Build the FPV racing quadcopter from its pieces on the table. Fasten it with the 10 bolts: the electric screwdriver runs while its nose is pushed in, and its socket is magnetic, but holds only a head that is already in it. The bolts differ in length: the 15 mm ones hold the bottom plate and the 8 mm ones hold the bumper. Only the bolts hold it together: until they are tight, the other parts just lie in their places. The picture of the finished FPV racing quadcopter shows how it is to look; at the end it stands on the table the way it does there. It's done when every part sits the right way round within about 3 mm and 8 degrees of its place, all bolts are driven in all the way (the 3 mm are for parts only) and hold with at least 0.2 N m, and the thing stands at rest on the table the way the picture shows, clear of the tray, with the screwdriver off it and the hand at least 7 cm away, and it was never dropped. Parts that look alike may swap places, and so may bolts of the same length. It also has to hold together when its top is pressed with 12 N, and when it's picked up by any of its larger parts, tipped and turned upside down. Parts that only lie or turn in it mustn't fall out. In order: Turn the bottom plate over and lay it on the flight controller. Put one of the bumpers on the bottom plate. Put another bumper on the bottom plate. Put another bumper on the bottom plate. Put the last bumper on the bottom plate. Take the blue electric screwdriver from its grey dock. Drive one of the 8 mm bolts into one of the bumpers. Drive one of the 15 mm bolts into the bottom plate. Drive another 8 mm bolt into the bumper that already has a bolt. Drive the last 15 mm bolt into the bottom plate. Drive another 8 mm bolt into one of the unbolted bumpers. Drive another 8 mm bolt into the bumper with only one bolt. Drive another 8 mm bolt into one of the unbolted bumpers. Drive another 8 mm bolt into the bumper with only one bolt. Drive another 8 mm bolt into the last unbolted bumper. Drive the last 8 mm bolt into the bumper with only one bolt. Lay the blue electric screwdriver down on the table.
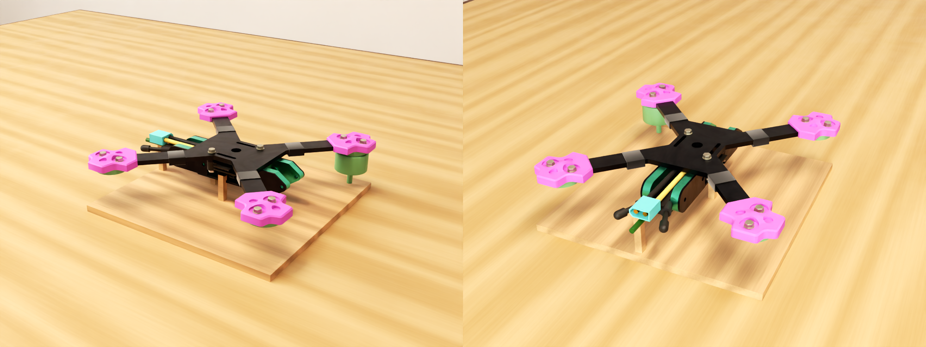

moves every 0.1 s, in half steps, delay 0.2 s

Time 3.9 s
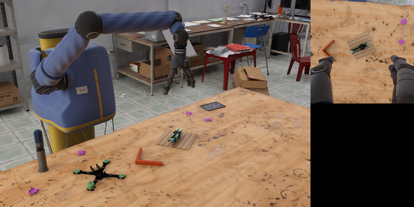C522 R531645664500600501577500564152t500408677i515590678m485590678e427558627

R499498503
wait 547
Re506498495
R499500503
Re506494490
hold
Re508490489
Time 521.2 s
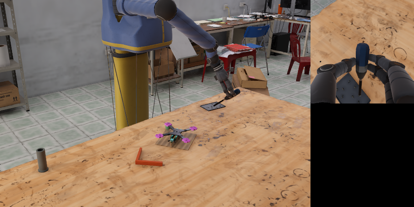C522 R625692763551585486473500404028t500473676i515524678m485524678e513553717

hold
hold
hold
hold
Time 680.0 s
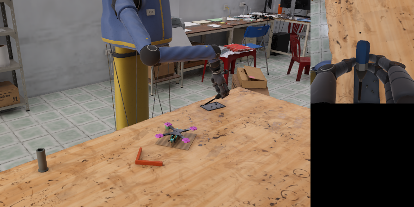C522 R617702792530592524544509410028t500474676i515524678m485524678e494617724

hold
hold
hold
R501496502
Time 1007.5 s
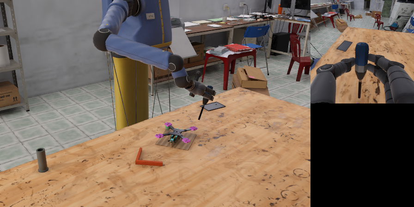C522 R573666692556554563574501433028t500472676i515522678m485522678e438587702

R525496534486450509500
R522496532484452508500
R519494531483452506500
R519496531485452505500
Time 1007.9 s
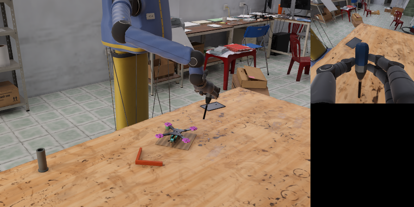C522 R578667698529562573593500463028t500472676i515522678m485522678e468573702

R525498533484452503500
R526498536482452504500e665428562
R525498539481448502500
R525498543479440499500
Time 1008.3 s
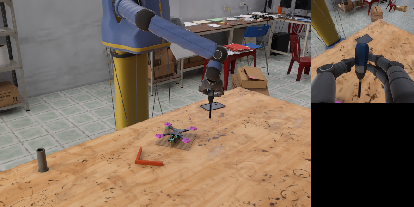C522 R582668703507569572600498492028t500472676i515522678m485522678e499559710

R528500549479436497500
R531504551477430493500
R533506551478426491500
R533506551486426494500
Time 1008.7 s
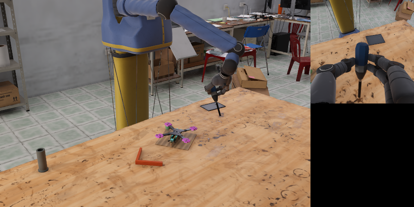C522 R589669713478580556591498540028t500472676i515522678m485522678e523546724

R531504551494426496500e618502598
R533506555497424499500e609526596
R534504557498422501500e593524591
R532506558498420501500
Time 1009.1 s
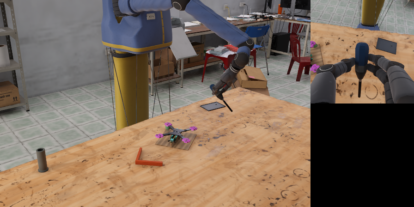C522 R594671721460584536563497578028t500472676i515522678m485522678e543542741

R531504556498422501500e569496582
R530508557498422501500
R530508557498422501500
R532506558498422501500
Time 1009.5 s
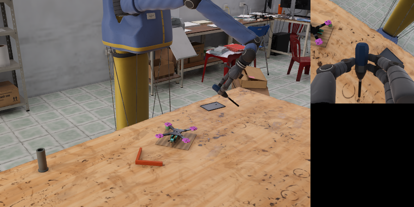C522 R601673731447584508511498599028t500472676i515522678m485522678e556539756

R530508559500422500500
R530506557499422498500e517478536
R526504554499422498500e505488511
R527504551499424498500e501490506
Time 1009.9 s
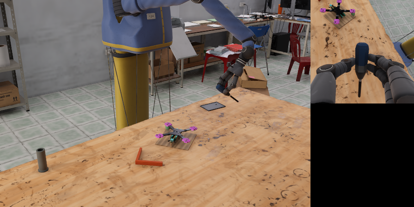C522 R607676742451584478455497589028t500472676i515522678m485522678e563532768

R529504551501424497500e497494499
R526506554502424499500e493498490
R524504550500422500500e489498481
R523506553500422500500e483508468
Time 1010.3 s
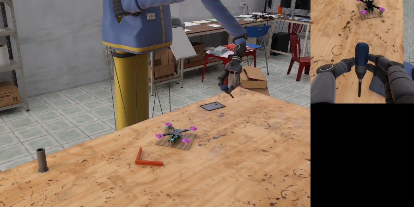C522 R614678751471585455414498551028t500472676i515522678m485522678e562529768

R523508553502424499500e480512463
R524508550501424497500e473516453
R524506550501424497500e464524440
R523508551502424499500e457528434
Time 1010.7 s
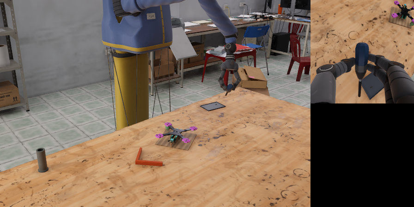C522 R620680761499585447400497497028t500472676i515522678m485522678e558530762

R523508549502422499500e447538421
R523512549502422499500
R526510545501422497500
R527510542502424499500
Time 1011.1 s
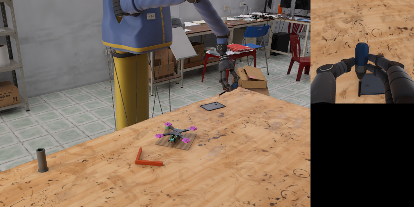C522 R626682772528585456418497443028t500472676i515522678m485522678e549535749

R526508541502426499500
R527506538504426498500
R527506538504426498500
R525506537504430498500e451528448
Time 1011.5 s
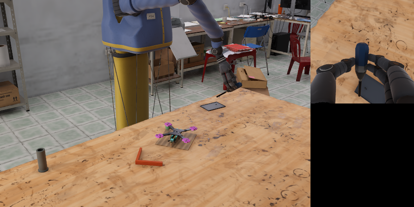C522 R633685781547585477459497409028t500472676i515522678m485522678e541534740

R522508536504438498500e446558439
R516508528504450500500e449572445
R512510521504462500500
R510510520502474499500
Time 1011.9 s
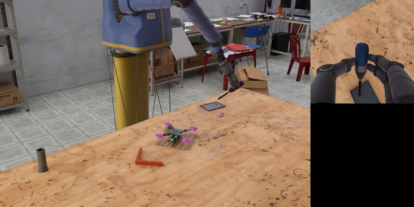C522 R638688790552585502506498400028t500472676i515522678m485522678e532542731

R510508520502486499500
R498516514502494499500
R489518505
R488512499
